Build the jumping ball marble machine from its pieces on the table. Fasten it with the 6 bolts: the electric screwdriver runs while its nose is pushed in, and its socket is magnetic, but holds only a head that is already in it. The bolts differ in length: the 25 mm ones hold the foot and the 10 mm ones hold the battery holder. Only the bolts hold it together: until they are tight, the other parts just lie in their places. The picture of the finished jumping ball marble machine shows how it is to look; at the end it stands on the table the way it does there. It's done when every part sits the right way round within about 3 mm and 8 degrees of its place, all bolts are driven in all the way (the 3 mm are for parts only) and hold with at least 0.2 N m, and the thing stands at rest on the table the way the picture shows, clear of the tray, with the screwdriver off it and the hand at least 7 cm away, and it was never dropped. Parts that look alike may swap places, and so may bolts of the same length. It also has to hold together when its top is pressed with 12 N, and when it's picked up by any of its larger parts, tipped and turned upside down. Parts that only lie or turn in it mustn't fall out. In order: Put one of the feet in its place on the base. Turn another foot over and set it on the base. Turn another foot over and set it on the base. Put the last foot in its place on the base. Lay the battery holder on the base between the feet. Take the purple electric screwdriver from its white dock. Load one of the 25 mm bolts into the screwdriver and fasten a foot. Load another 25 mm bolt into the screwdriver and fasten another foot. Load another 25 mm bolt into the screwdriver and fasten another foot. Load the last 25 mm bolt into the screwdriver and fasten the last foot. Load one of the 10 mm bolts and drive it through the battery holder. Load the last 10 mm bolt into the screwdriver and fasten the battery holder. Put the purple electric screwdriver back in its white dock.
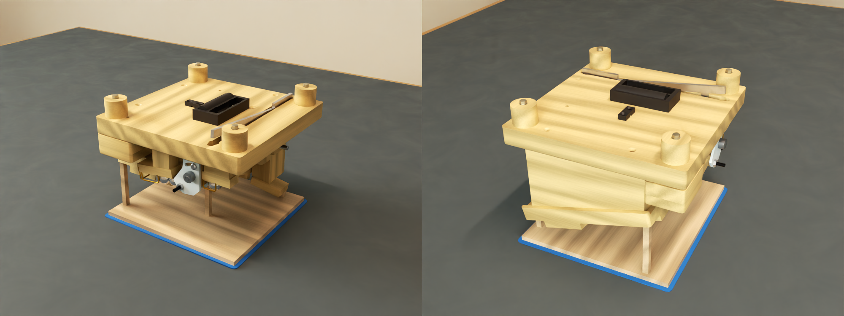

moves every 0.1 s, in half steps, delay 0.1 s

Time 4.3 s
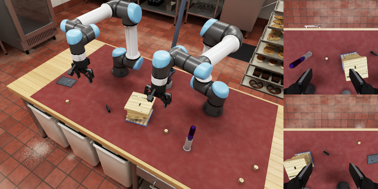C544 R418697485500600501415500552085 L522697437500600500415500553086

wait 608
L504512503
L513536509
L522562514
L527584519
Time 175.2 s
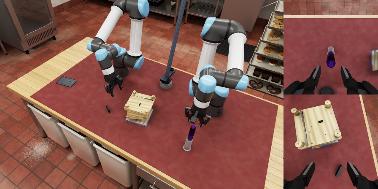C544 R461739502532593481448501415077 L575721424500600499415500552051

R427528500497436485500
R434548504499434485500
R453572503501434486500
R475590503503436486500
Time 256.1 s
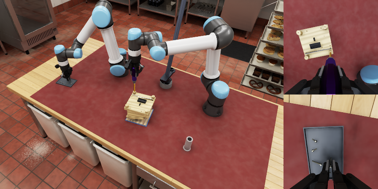C544 R352778583501600500538500592006 L491710516499600500415499553030

R500506500
R500506500 L500508500
R500506500
R500506500
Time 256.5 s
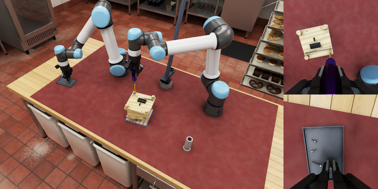C544 R352779583501600500538500592006 L491710516499600500415499553030

R500506500 L500508500
R500504500
R500504502
R500504500 L500508500
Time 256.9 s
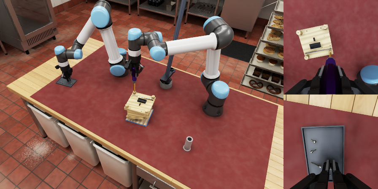C544 R352780583501600500538500592006 L491710516499600500415499553030

R500500500
hold
hold
hold
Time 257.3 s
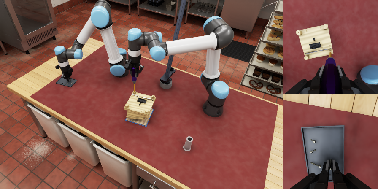C544 R352780583501600500538500592006 L491710516499600500415499553030

hold
hold
hold
L500508500
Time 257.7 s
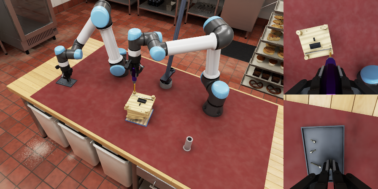C544 R352780583501600500538500592006 L491710516499600500415499553030

hold
hold
hold
L500508500
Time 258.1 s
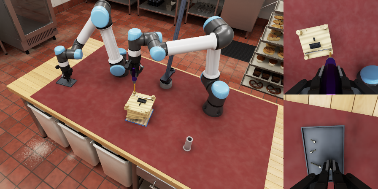C544 R352780583501600500538500592006 L491710516499600500415499552030

hold
L500510500
hold
hold
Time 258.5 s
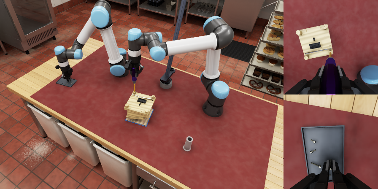C544 R352780583501600500538500592006 L491711517499600500415499553030

hold
hold
hold
hold
